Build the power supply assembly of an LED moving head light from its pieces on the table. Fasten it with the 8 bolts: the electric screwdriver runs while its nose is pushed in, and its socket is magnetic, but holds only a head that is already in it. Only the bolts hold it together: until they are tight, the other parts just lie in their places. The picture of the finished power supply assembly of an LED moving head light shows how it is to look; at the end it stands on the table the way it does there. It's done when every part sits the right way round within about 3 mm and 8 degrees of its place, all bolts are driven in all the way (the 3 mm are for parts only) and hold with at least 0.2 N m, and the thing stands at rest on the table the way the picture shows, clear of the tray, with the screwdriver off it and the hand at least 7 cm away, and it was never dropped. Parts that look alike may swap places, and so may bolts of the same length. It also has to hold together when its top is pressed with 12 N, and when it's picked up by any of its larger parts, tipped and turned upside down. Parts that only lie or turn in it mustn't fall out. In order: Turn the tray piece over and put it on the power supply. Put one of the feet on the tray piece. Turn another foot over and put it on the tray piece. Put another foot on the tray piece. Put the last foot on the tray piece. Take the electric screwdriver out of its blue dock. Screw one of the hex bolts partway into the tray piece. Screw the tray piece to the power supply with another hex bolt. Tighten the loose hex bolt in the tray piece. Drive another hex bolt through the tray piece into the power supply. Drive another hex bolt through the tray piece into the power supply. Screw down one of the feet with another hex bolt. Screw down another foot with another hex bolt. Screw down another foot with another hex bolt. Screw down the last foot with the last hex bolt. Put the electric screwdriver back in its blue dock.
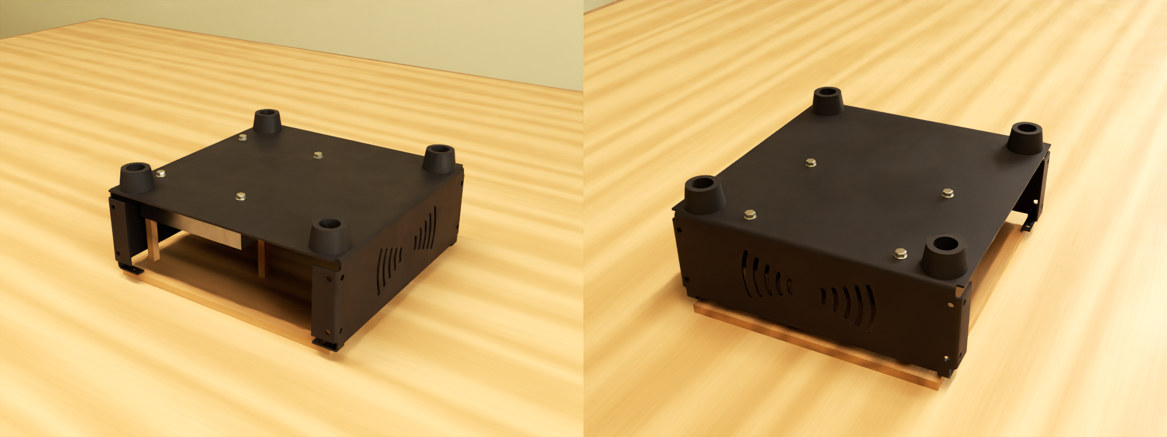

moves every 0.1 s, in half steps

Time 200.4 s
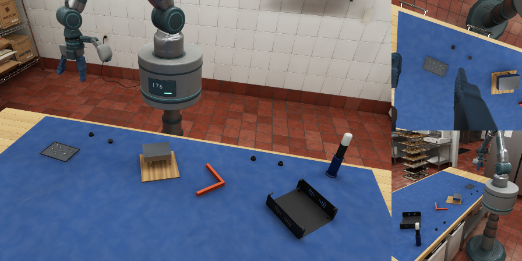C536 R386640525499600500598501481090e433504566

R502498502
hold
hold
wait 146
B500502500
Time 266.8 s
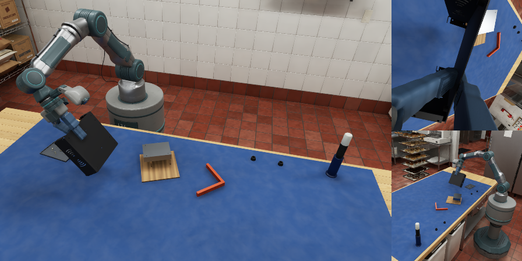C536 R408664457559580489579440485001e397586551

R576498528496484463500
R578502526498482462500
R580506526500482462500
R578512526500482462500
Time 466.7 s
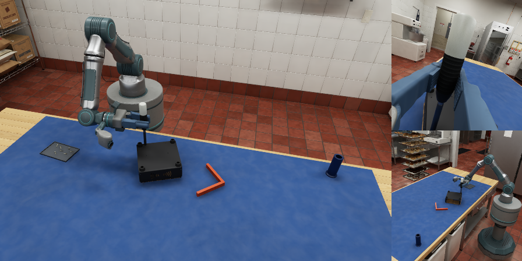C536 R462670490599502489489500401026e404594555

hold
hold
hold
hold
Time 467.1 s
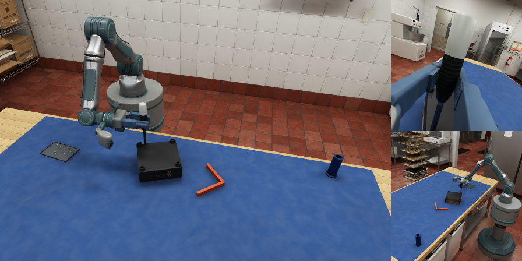C536 R462670490599502489489500401026e404594555

hold
R500498502
R500494502
R500494504500500500500
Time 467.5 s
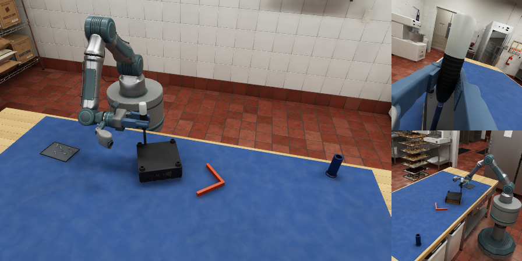C536 R462669490599502489489500401026e404594555

R500496504
hold
hold
hold
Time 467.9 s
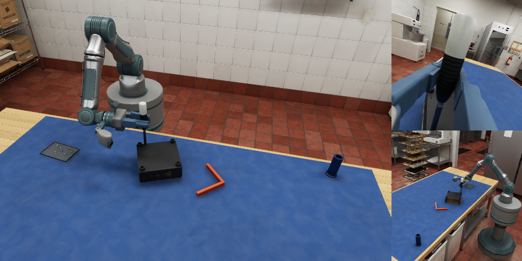C536 R462669490599502489489500401026e404593555

hold
hold
hold
hold
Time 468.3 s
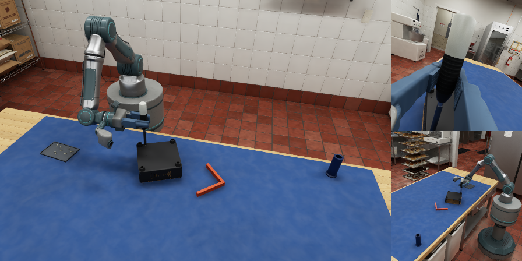C536 R462669490599502489489500401026e404593555

hold
hold
R500490504
R500482504
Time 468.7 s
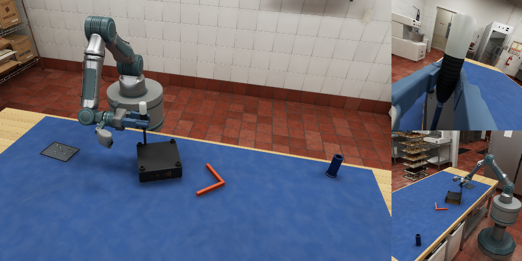C536 R462669490599502489489500401026e404593555

R500478502
R502478500
R504474500
R506472501
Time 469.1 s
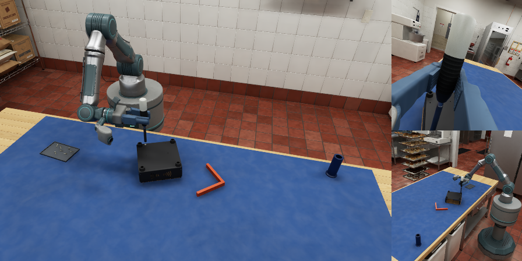C536 R462664490599502489489500401026e405591558

R504480500
hold
hold
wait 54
R492486503
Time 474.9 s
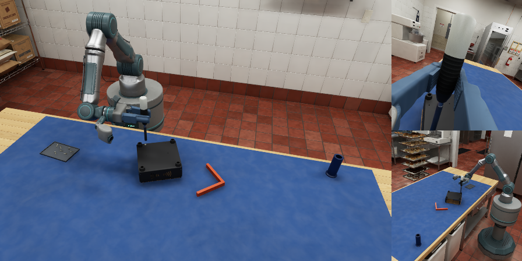C536 R463663490599502489489500401026e405590559

R479470506
R453462507500502500500
R423470510500506500500
R400482512500508500500
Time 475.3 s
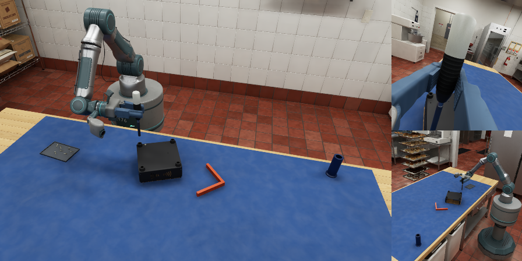C536 R456657491599502488488500401026e401586563

R396492516500506500500
R398498516500506502500
R400500514500506502500
R400500514500506500500
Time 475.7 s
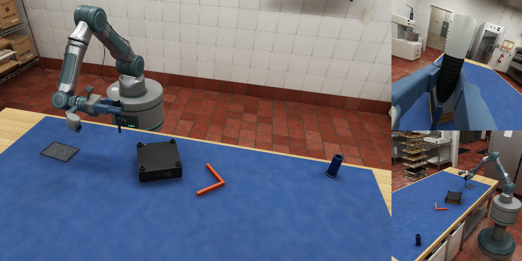C536 R431657494598503481481500402026e390586567

R398500514502506500500
R396498514502508502500
R396498516500508502500
R396500516500506500500
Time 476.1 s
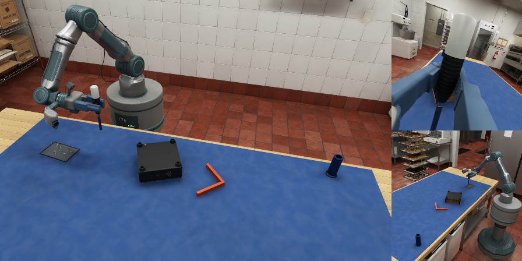C536 R411657497597504477477500403026e380587570

R396500516500506500500
R396500516500506500500
R396500518500508502500
R396498516500508502500
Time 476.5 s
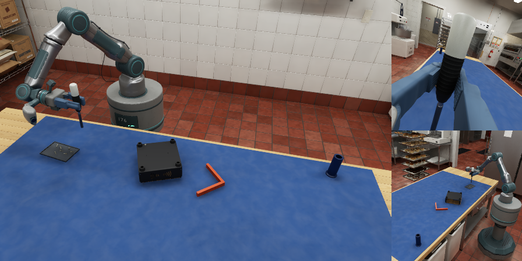C536 R389657500596504472472500404026e368591573

R398496514500508500500
R400500514502506500500
R402510514502506500500
R412530513500506502500
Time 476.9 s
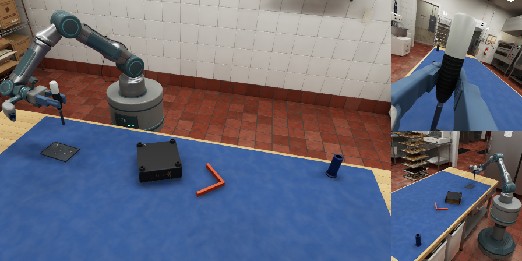C536 R364658504594505467466501406026e357597576

R429556511500506500500
R455576506500504500500
R482592502
R498586502
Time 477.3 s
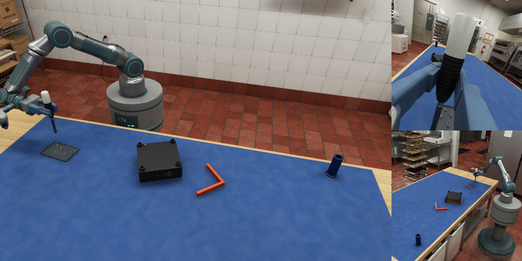C536 R353671505593504464464500407026e348608574

R500566502
R500538502
R502514500
hold
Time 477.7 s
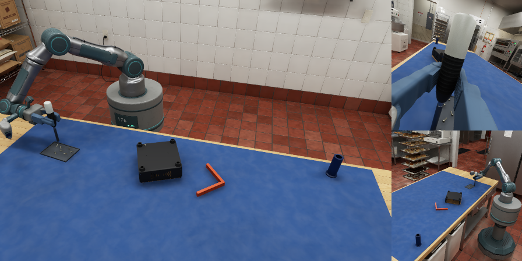C536 R352684505593504464464500407026e344615572

hold
hold
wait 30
R503500494
R501502486
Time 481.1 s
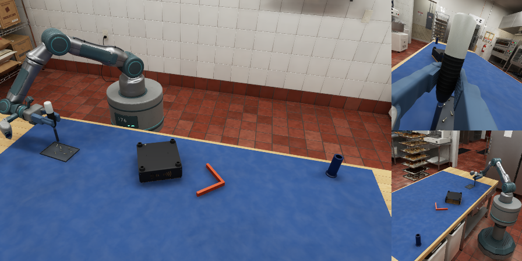C536 R352684505593505464464500407026e345615571

R502504482
R502502482500502500500
R501500490
hold
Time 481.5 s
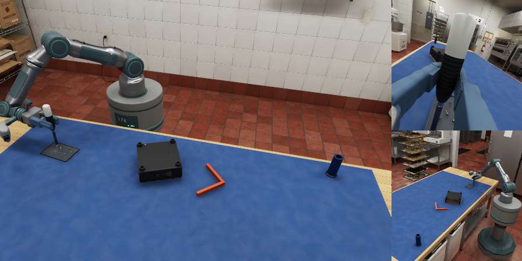C536 R352685501593505464464501407026e344617569

hold
hold
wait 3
R504496500
hold
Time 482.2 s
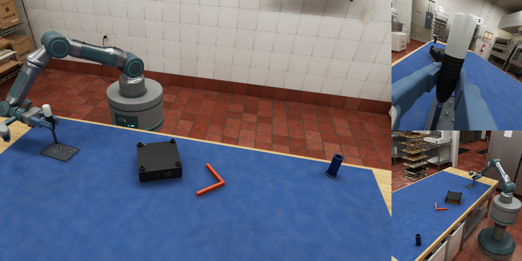C536 R352685501593505463463501407026e344617570

R504496498
R504498500
R504500500
hold
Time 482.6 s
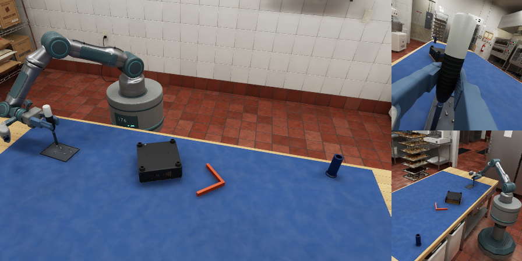C536 R352685501593505463463501407026e345617569

R502500500
R504500500
R504500500
R504498500
R502496502
